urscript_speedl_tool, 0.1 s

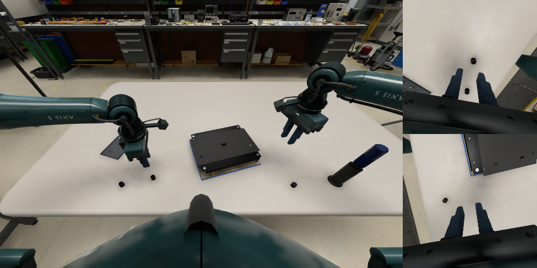R 300 356 339, 0 100 0, -28 0 96, 23. L -191 414 287, 0 100 0, 20 0 -98, 29. Base. Head 0 45. Camera 1286, 0 71 71, 100 0 0

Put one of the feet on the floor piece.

speedl(in_tool([0.000, 0.000, 0.000, 0.00, 0.00, 0.00]), a=5) # right
rq_move(201) # right
speedl(in_tool([-0.022, 0.018, 0.066, 0.00, 0.00, 0.00]), a=5) # left
rq_move(189) # left
set_base([0.000, 0.000, 0.00])
set_head([0.00, 0.00])
